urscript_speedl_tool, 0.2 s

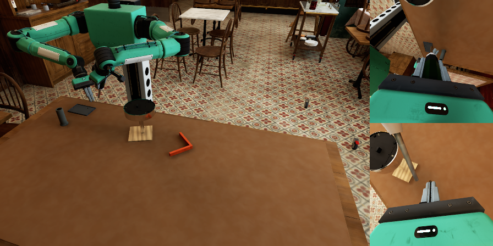R -492 650 1113, 39 78 -49, -79 0 -62, 2. L -402 528 1048, -38 79 48, -53 24 -81, 33. Base. Camera 864, 0 59 81, 100 0 0

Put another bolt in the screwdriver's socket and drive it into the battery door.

speedl(in_tool([0.000, 0.000, 0.000, 0.00, 0.00, 0.00]), a=5) # right
rq_move(255) # right
speedl(in_tool([0.000, 0.000, 0.000, 0.00, 0.00, 0.00]), a=5) # left
rq_move(254) # left
set_base([0.000, 0.000, 0.00])
